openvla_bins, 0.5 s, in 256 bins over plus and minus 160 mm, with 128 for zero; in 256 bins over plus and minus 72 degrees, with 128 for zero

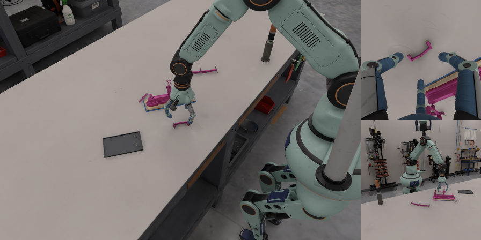R 8 -24 1112, 1 69 73, -61 -57 55, 83, tips 0 -49 147, 43 25 147, -43 25 147. Base. Camera 836, -1 -69 -73

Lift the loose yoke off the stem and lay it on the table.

121 126 131 128 91 89 150 128 128 128 128 128 128 128 128 128 128 128 128
